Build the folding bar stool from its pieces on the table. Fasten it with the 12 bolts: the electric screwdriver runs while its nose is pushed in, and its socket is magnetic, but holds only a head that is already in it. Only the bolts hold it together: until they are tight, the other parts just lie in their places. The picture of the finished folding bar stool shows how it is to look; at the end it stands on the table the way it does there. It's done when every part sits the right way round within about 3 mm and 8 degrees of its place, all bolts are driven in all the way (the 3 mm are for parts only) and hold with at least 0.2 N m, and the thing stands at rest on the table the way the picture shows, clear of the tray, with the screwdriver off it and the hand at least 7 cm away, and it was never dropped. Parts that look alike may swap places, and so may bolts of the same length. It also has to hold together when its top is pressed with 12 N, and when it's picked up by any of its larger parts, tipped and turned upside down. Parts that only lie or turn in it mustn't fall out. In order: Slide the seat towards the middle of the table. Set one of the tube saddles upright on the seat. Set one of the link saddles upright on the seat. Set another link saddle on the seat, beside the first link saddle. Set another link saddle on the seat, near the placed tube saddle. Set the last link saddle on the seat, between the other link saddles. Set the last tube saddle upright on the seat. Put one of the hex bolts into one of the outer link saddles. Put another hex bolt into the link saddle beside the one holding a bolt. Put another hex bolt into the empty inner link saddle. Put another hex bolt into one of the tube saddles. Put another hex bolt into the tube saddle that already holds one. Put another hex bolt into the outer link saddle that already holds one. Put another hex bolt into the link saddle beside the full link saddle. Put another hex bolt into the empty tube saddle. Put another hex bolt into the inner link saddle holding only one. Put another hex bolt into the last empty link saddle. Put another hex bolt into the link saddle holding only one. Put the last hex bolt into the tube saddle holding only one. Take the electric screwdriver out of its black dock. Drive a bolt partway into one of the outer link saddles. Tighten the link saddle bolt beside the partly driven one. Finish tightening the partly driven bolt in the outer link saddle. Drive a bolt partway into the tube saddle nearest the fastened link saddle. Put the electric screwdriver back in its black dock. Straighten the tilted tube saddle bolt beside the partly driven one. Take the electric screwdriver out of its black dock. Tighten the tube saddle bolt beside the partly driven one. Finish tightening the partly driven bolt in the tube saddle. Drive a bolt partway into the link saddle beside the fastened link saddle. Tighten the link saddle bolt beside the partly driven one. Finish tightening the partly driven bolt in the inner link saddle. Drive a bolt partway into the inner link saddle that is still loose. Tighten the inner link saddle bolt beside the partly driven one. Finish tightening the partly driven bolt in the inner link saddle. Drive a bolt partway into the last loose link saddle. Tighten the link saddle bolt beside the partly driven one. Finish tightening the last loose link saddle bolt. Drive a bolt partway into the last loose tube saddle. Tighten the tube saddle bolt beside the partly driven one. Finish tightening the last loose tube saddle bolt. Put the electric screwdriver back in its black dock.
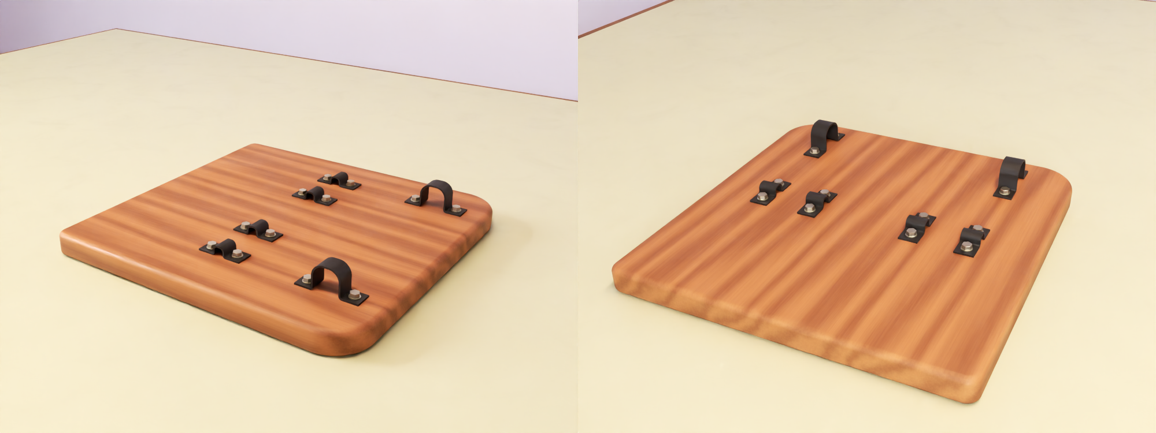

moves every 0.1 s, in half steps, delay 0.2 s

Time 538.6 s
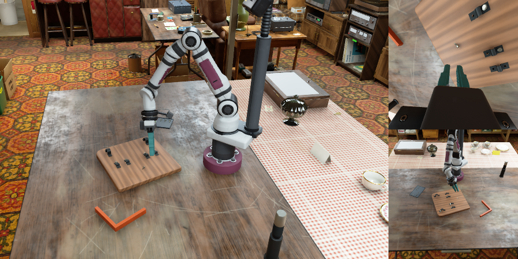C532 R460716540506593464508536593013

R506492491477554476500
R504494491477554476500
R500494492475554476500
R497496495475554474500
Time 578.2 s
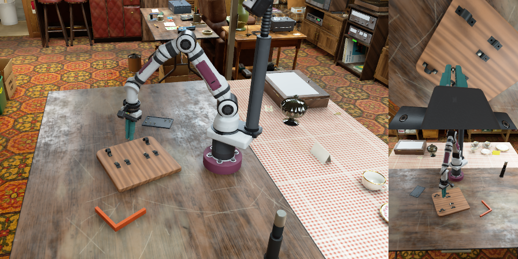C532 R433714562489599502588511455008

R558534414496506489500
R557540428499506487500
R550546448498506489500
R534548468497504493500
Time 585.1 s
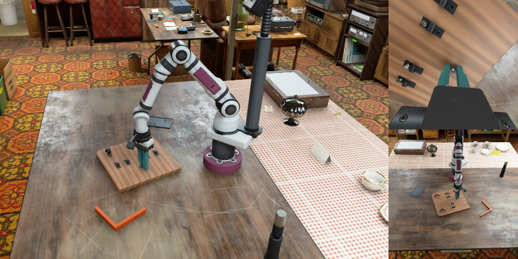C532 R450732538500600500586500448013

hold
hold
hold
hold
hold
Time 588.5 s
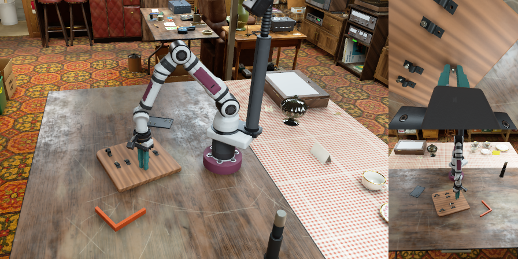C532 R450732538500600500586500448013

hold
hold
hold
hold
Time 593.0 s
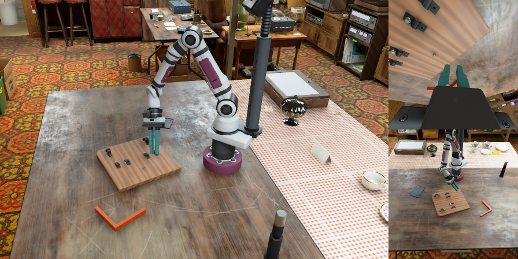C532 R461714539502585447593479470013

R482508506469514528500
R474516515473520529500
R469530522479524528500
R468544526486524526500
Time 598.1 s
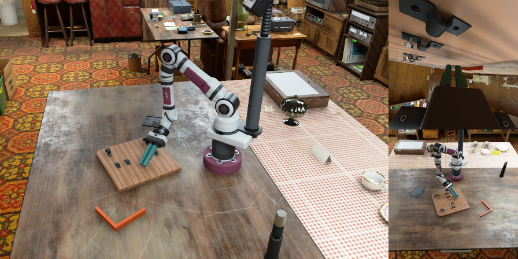C532 R448726536460552425588500453008

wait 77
R500494500
R500484500
R503470497502496500500
R506458491502490500500
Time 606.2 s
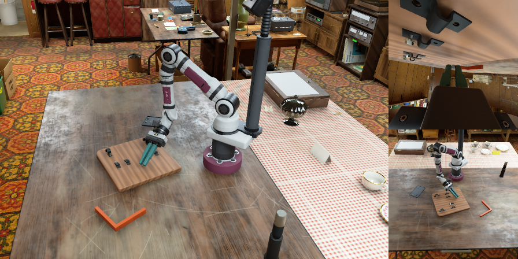C532 R448725536460552424588500453008

R515454479506478499500
R528456465511460496500
R537464463518450494500
R540478476526446491500
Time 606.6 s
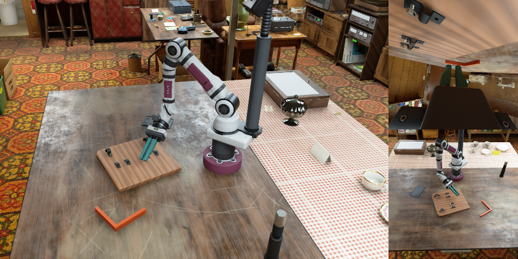C532 R450717534466554423591501460008

R534492493535448491500
R525504509541452493500
R509512523546458494500
R493518533551462499500
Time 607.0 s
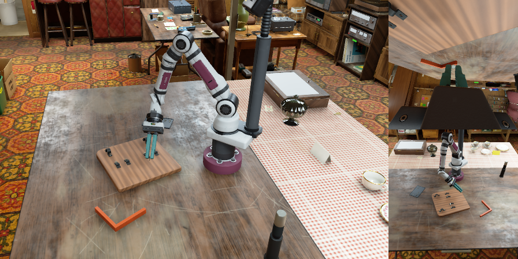C532 R458712529497570428600500495008

R475520542554466504500
R460518544555470510500
R442516541554474516500
R426516531553474522500
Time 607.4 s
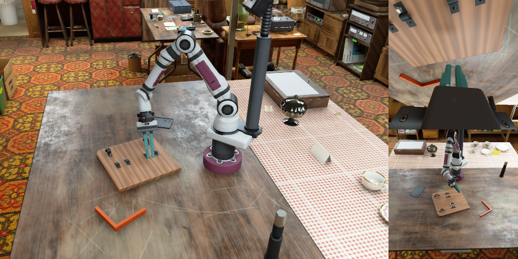C532 R457716535514590459597495523008

R410512517551476528500
R400506501548476535500
R401510484539476537500
R414520473530476533500
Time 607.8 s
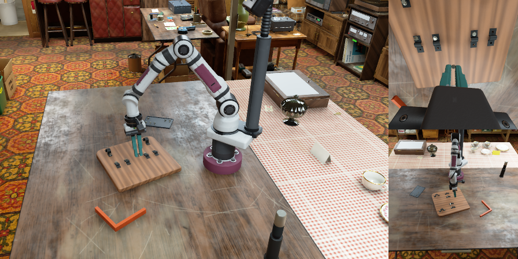C532 R442719542505600498592496539008

R440530473517482524500
R473540482508490512500
R495536493
R502520498
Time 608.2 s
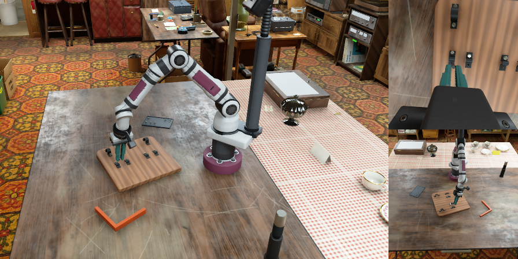C532 R425723538482596520585505553008

hold
R502502500500500500500
hold
hold
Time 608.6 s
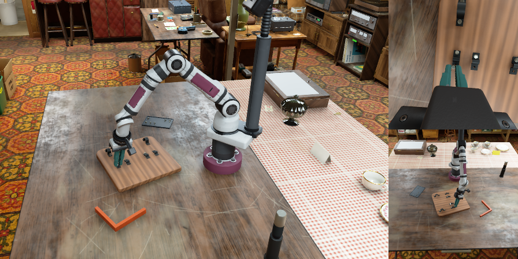C532 R424727537479596520584506554008

hold
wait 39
R500504502
R499512504
R501514504
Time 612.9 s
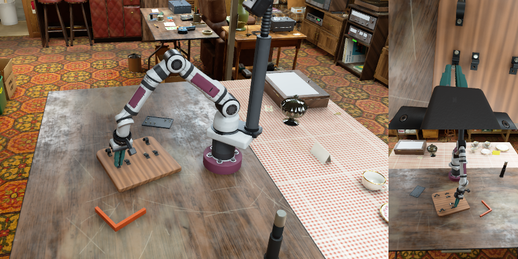C532 R424728537479596520584506554008

hold
hold
hold
hold
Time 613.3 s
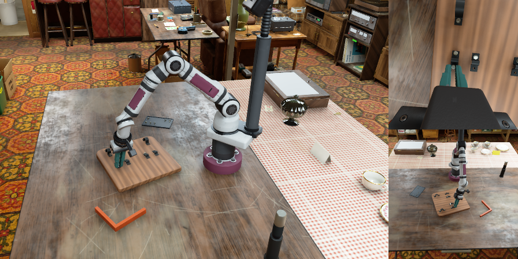C532 R424730538479596520584506554008

hold
R500502500
R500504502
R500506502
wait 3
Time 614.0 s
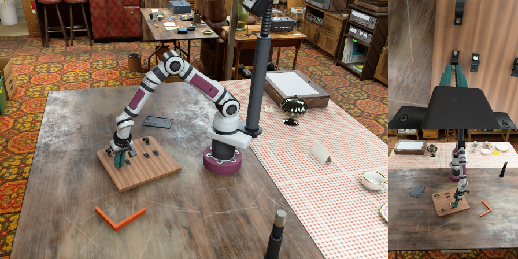C532 R424730538479596520584506554008

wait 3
R500502500
R502504500
hold
hold
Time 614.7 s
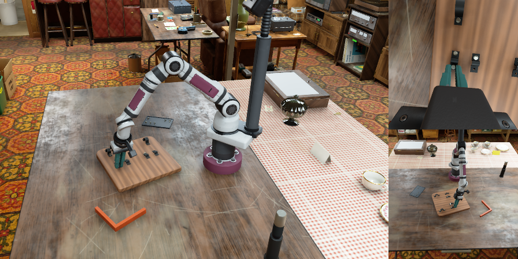C532 R424731538479596520584506554008

hold
hold
hold
hold
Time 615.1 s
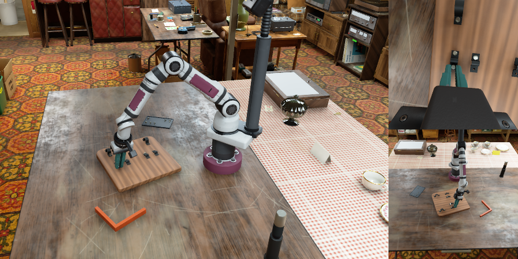C532 R424731538479596520584507554008

R500500500500500500514
R500500500500500500505
hold
hold
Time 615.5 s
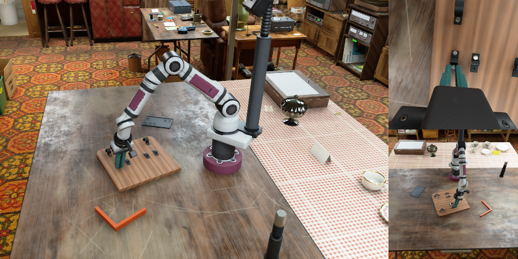C532 R424731538479596520584507554015

hold
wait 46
R500498500
R500488498
R502474502
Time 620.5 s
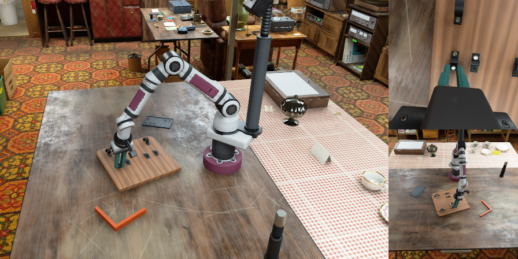C532 R424731538479596520584506554013

R497462512500504500500
R490460528500508500500
R479468557498512502500
R474478582498518500503
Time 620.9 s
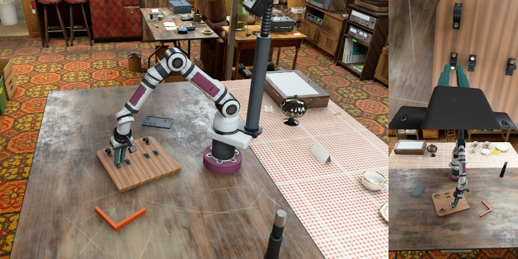C532 R424725540480596520585507553013

R475480597498520500500
R482482602498520500500
R487486606498522498496
R493492605497522497500
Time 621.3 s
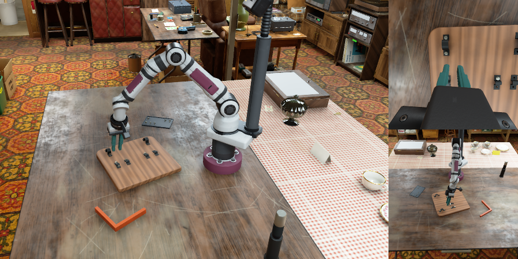C532 R419720557482596520590508542016

R498494604497520497500
R504496601498520498507
R513498601497520497500
R521500601497520495500
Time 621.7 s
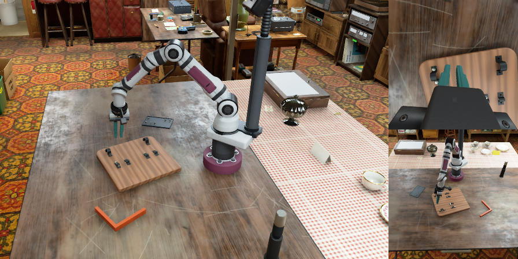C532 R418718579488597519596507528012

R527504600495520495500
R530508599495520497500
R534510596495520497500
R539510593493520494500
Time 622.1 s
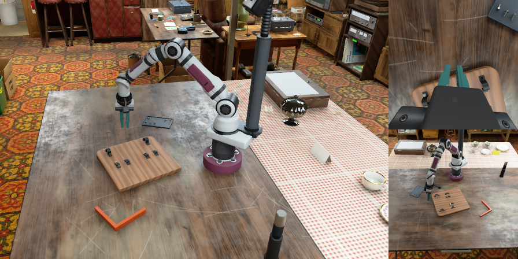C532 R422718600493598516599505513012

R548514590491520496500
R554516590491518496500
R559520585491518496500
R559522576492518498500
